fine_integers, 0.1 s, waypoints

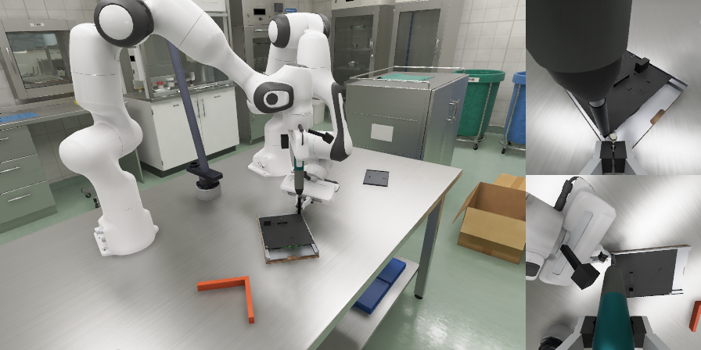R 398 77 222, -1 1 -100, 71 -71 -1, 31. L 385 105 41, 15 -86 -49, -99 -17 0, 2. Camera 964 -655 585, -64 65 -41, 73 69 -5
39837,7655,22207,-28934,-11937,34,3109,38468,10533,4066,17360,-14617,10113,177

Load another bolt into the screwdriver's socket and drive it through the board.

39800,7608,21833,-28988,-11964,140,22,38470,10533,4013,17358,-14626,10112,4
